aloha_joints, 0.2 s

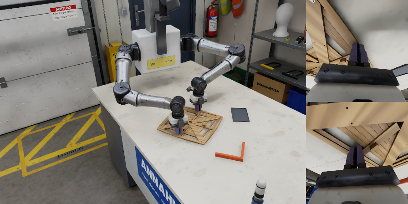R joints 72 22 -81 77 -107 88 55, 600 -105 26, 0 0 -100, 2 100 0, 5. L joints 91 31 -113 114 81 -70 -97, 435 107 26, 0 0 -100, 3 100 0, 5. Torso joints 227. Base. Camera 1651 -568 896, -82 26 -51, 33 94 -6
[1.581, 0.548, -1.964, 1.993, 1.416, -1.218, -1.697, 0.05, 1.250, 0.392, -1.406, 1.345, -1.869, 1.540, 0.955, 0.05, 0.227, 0.000, 0.000, 0.000]

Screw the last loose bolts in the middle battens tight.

[1.583, 0.548, -1.962, 1.994, 1.416, -1.220, -1.689, 0.11, 1.251, 0.390, -1.406, 1.342, -1.869, 1.539, 0.952, 0.11, 0.227, 0.000, 0.000, 0.000]
